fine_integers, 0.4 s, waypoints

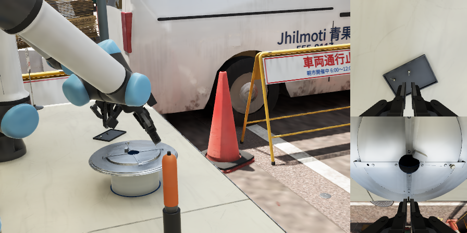R 501 -2 148, 43 -1 -90, 1 100 -1, 6. L 443 457 60, -1 -2 -100, 96 27 -2, 10. Camera 213 -1107 557, 29 91 -30, 95 -32 -4
50140,-240,14822,92,26942,-130,585,44250,45658,6030,18992,24967,-377,1001

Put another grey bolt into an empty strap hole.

50125,-221,14851,90,26941,-137,2,44117,45994,4641,19558,24511,97,1001
